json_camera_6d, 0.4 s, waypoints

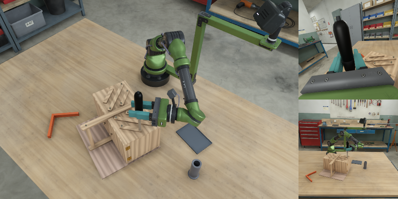R -57 34 868, -99 -11 11, 16 -75 65, 34. Camera 1745, 0 -65 -76
{"arm": {"position": [-0.057, 0.034, 0.868], "rotation": [-0.005, -0.657, -0.754, 0.155, -0.745, 0.648], "gripper": 0.034}}

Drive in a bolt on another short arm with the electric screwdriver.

{"arm": {"position": [-0.057, 0.036, 0.873], "rotation": [-0.004, -0.658, -0.753, 0.158, -0.744, 0.650], "gripper": 0.000}}
